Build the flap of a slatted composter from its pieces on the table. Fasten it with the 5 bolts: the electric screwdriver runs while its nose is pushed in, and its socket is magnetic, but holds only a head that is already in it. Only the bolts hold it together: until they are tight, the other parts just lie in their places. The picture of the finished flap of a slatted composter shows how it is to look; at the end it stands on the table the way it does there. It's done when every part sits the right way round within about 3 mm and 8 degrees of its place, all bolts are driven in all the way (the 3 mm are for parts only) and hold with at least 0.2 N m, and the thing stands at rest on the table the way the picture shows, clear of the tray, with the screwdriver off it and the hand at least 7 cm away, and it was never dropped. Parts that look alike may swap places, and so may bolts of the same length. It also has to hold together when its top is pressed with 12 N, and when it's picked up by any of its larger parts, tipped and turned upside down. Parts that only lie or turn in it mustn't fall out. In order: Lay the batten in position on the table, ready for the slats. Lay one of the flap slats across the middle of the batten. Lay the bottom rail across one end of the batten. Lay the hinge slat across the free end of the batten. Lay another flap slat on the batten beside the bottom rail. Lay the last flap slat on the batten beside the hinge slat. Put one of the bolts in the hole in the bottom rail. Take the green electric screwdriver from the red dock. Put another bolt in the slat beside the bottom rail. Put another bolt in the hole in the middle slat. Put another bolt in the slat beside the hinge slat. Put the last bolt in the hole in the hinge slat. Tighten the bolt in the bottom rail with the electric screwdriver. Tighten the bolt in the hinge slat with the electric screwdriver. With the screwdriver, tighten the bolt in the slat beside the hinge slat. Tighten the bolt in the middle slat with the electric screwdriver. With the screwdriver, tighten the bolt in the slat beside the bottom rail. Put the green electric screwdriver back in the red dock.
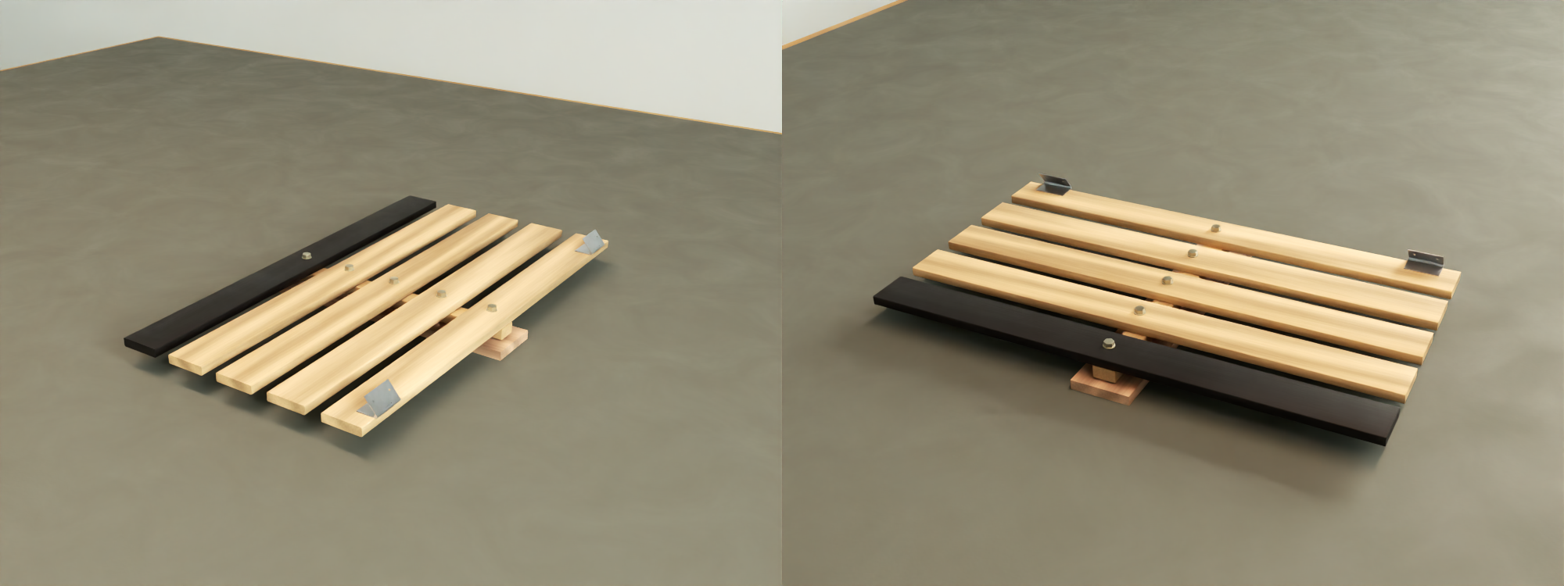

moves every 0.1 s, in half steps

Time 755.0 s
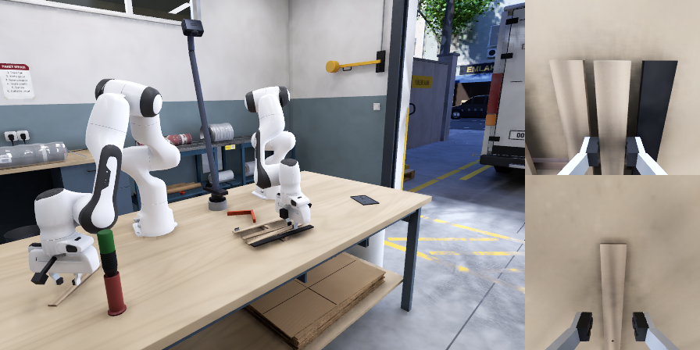C514 R346637462500600500400500507042e386497523 L529637562504600503555500417026e506500635

R499538502
R500520500
R499512502
hold
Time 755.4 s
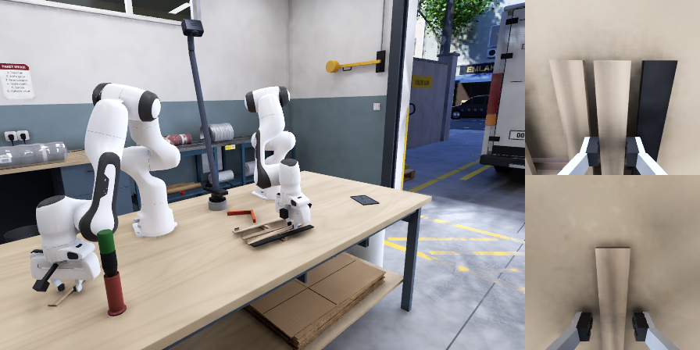C514 R346641462500600500400500508042e385500519 L529637562504600503555500417026e506500635

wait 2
R500500500500500500460
R500500500500500500460
R500500500500500500460
R500500500500500500465
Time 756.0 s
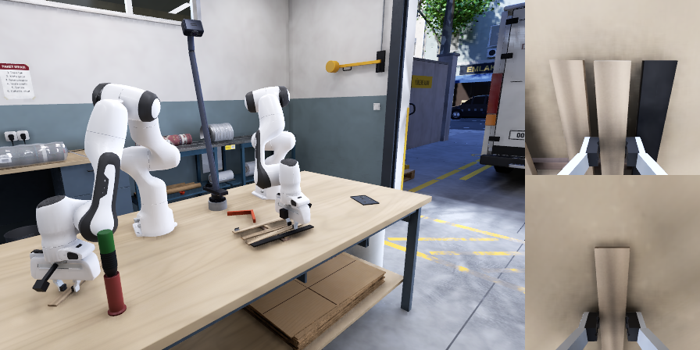C514 R346641463500600500400500508026e385500519 L529637562504600503555500417026e506500635

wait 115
L500500500500500500514
L500500500500500500509
hold
hold
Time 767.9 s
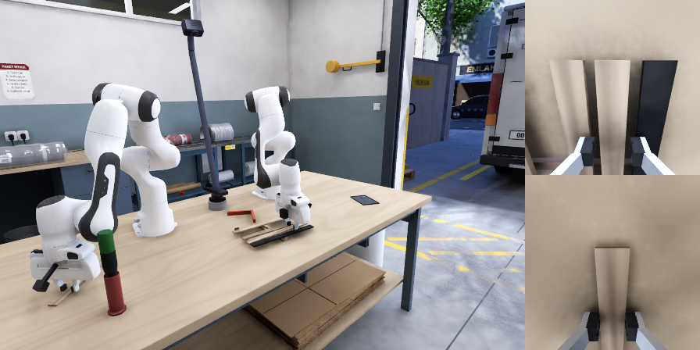C514 R346641462500600500400500508026e385500519 L529637562504600503555500417035e506500635

R500498500
R500486500 L501488498
R502468501 L503472499501500498485
R516446505500502500500 L513452506503504499500
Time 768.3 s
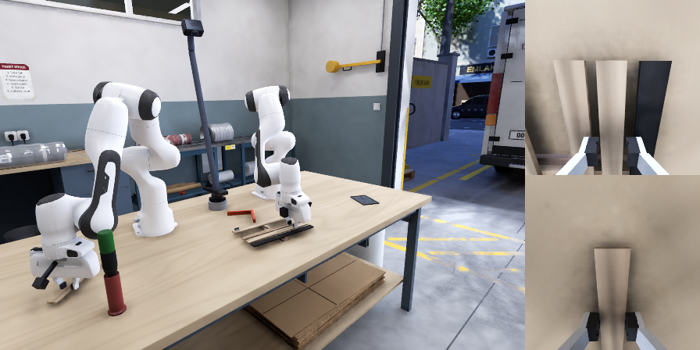C514 R346638463500600500400500508026e385498521 L529634562505600503555500417021e506499637

R532432513503508502500 L525444520504510500500
R555428525507518504500 L552448537510522504500
R577432536512528507500e533452584 L573462553515536507500
R590448544514532508500 L589478565520544510500
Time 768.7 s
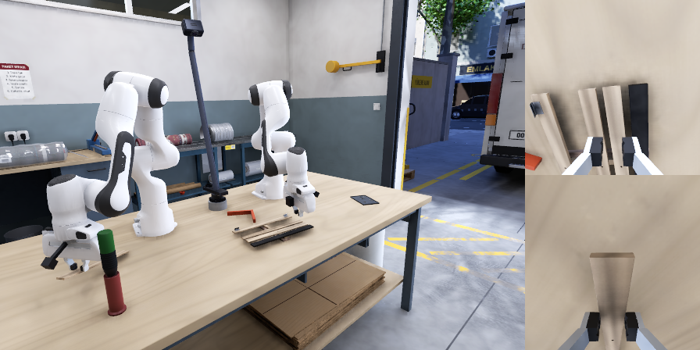C514 R357624467498600504402497521026e390488536 L539624569504600509542506409020e512492645

R593464551515530507500 L589488569521548511500
R593474555514528504500 L588498571521548511500
R596472555512526503500 L590502567520546513500
R596472555512520500500 L591502566519544514500e529504499
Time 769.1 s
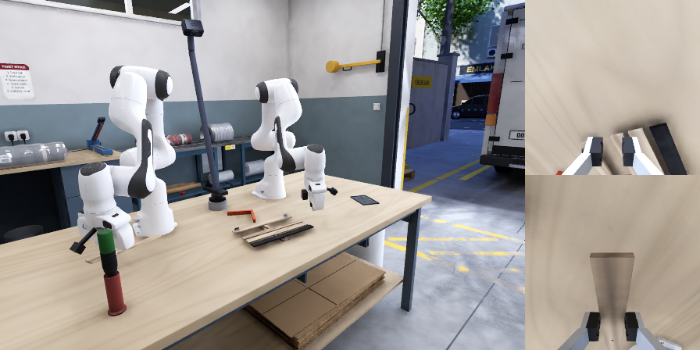C514 R376617478495599513409490540026e387481551 L557623583500597522507522403020e520490648

R594472553511516497500 L590498563518544516500
R596474555510510492500 L588498564519544519500
R598478554508506491500 L591500566519544519500
R601484553507504488500 L592500569518542521500
